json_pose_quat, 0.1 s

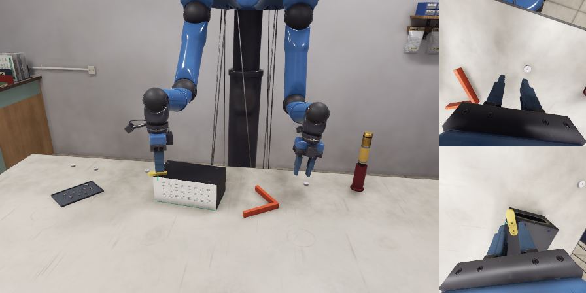R 632 -246 127, 1 0 -100, -95 -30 -1, 26. L 488 240 66, 3 -12 -99, -11 99 -12, 34. Base. Camera 1563 54 609, -91 -10 -39, -11 99 1
{"right": {"position": [0.632, -0.246, 0.127], "rotation": [0.003, -0.805, 0.593, -0.007], "gripper": 0.026}, "left": {"position": [0.488, 0.240, 0.066], "rotation": [0.012, -0.056, 0.997, -0.060], "gripper": 0.034}, "base": [0.000, 0.000, 0.000]}

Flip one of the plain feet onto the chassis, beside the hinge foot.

{"left": {"position": [0.489, 0.254, 0.059], "rotation": [-0.001, -0.010, 1.000, -0.011]}}
